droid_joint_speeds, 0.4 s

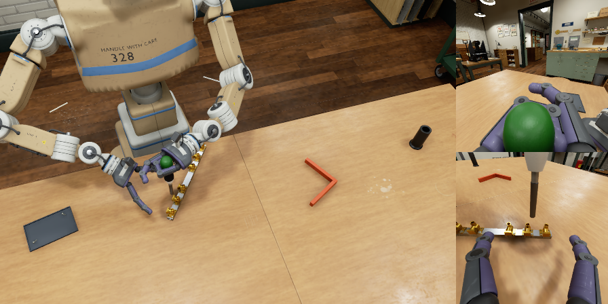R joints 57 46 -83 106 -10 -19 157, 497 -99 68, 59 66 -47, 74 -67 0, 126, tips 0 -74 146, 0 74 146. L joints 55 1 -45 67 -28 3 130, 562 -129 242, 41 -91 0, -91 -41 2, 0, tips 0 2 139, 0 18 63. Torso joints 425. Base. Camera 1150 -151 1131, -54 24 -81, 40 92 1

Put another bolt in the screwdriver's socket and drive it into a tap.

[0.00, 0.00, 0.00, 0.00, 0.00, 0.00, 0.00, 0.00, 0.000, 0.000, 0.000, 0.000, 0.000, 0.000, 0.00, 0.00, 0.00, 0.00, 0.00, 0.00, 0.00, 1.00, 0.000, 0.000, 0.000, 0.000, 0.000, 0.000, 0.000, -0.003, -0.048, -0.004]
